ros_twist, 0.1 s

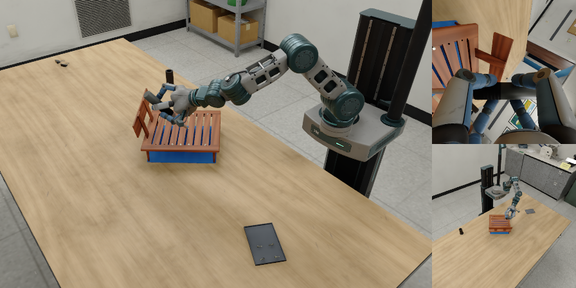R 641 -377 1000, 28 -85 -45, -15 -50 85, 42, tips 0 -31 156, 32 0 156, 0 30 156, -30 0 156. Base. Camera 1289 658 1746, -52 -60 -61, -75 66 0

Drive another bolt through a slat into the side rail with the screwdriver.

twist: {linear: {x: -0.153, y: -0.166, z: 0.039}, angular: {x: -0.37, y: -0.62, z: -0.59}}
gripper: {position: 0.027}
thumb: {thumb_x: 0.000, thumb_y: 0.000, thumb_z: 0.000}
index: {index_x: 0.000, index_y: 0.000, index_z: 0.000}
middle: {middle_x: 0.000, middle_y: 0.000, middle_z: 0.000}
ring: {ring_x: 0.000, ring_y: 0.000, ring_z: 0.000}
cmd_vel: {linear: {x: 0.000, y: 0.000}, angular: {z: 0.00}}
